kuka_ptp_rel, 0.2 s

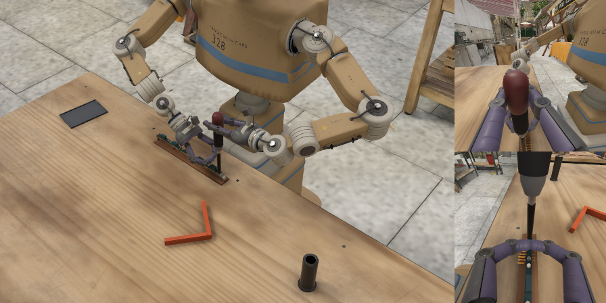R joints 67 9 -88 84 -29 1 150, 373 150 58, 0 86 -50, 100 0 0, 0, tips 0 -6 130, 0 5 130. L joints 62 67 -68 107 -28 52 149, 352 165 224, -9 -99 -13, -100 9 2, 13, tips 0 -8 150, 0 -37 157. Torso joints 415. Base. Camera 1220 992 1178, -55 -50 -67, -67 74 -1

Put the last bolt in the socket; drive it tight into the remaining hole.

L: GRIP(0.1)
L: SET_thumb({thumb_x 0.0, thumb_y -2.2, thumb_z -2.1})
L: SET_index({index_x 0.0, index_y 0.1, index_z -1.0})
